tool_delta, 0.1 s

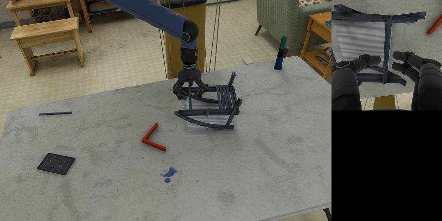R 57 910 1113, 0 100 0, -100 0 4, 27, tips 0 -26 159, 15 23 160, -15 24 160. Base. Camera 1038, -5 66 75, 100 7 0

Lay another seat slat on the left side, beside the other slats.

R500500500500500500498t500503500i500498500m500499500
